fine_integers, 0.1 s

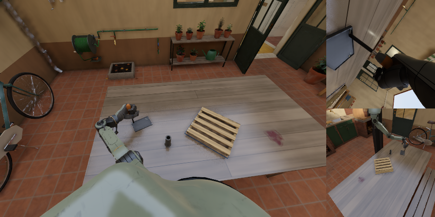R 308 587 158, 85 -53 -5, 52 85 -5, 0, tips 44 76 123, 27 49 77, 7 48 77, -13 45 71. Base. Head 50 50. Camera 80 60 845, 41 49 -77, 76 -64 0
30846,58676,15752,4115,15910,-4617,0,4373,7582,12276,2715,4927,7731,706,4834,7717,-1347,4525,7081,0,0,0,8706,8722

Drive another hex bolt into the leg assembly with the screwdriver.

30792,58961,15832,3830,15957,-4352,0,4285,7768,12154,2728,5623,7027,683,5545,7241,-1368,4704,6842,0,-5,-1,8679,8725
